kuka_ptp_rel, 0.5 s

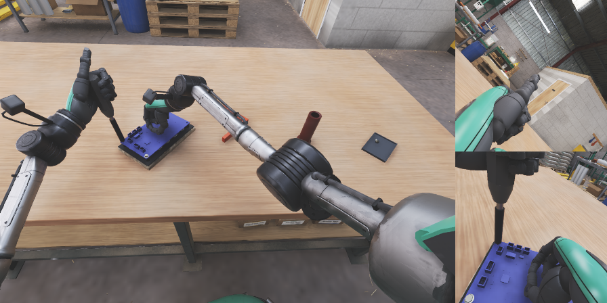R joints 59 0 -30 47 47 -60 -7, 654 28 42, -17 30 -94, 87 50 0, 0, tips 17 42 106, 19 52 107, 7 45 63, -10 43 56, -22 42 51. L joints 34 17 -18 80 119 -28 -4, 651 63 237, 18 -97 14, -96 -20 -17, 0, tips 67 -95 80, 22 -39 74, 5 -34 69, -11 -32 67, -29 -43 73. Torso joints 230. Base. Head -18 42. Camera 139 -26 517, 61 -23 -76, -31 -95 4

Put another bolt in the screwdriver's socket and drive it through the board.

R: PTP_REL {A1 0.12, A2 -0.07, A3 0.01, A4 -0.23, A5 0.02, A6 0.04, A7 -0.07}
L: PTP_REL {A1 -0.05, A2 -0.43, A3 0.32, A4 -0.60, A5 0.14, A6 -0.44, A7 -0.68}
L: GRIP(0.2)
